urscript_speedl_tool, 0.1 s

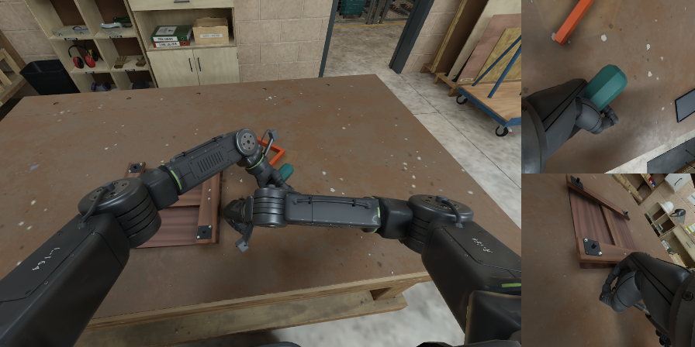R -63 559 294, 1 100 -1, -77 1 64, 0, tips 15 34 90, 16 45 91, 5 37 56, -8 35 50, -18 34 45. L 85 527 383, 75 33 -57, 4 -89 -45, 0, tips 11 -38 97, 18 -23 95, 6 -33 65, -8 -32 64, -19 -31 62. Base. Camera 595, 0 76 65, 100 0 0

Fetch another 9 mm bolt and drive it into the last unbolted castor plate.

speedl(in_tool([-0.015, -0.004, -0.002, 0.00, 0.00, 0.00]), a=5) # right
rq_move(255) # right
set_thumb([0.000, 0.000, 0.000]) # right
set_index([-0.001, -0.012, 0.000]) # right
set_middle([0.000, 0.000, 0.000]) # right
set_ring([0.000, 0.000, 0.000]) # right
set_little([0.000, 0.000, 0.000]) # right
speedl(in_tool([0.000, 0.000, 0.000, 0.00, 0.00, 0.00]), a=5) # left
rq_move(255) # left
set_thumb([0.000, 0.000, 0.000]) # left
set_index([0.000, 0.000, 0.000]) # left
set_middle([0.000, 0.000, 0.000]) # left
set_ring([0.000, 0.000, 0.000]) # left
set_little([0.000, 0.000, 0.000]) # left
set_base([0.000, 0.000, 0.00])
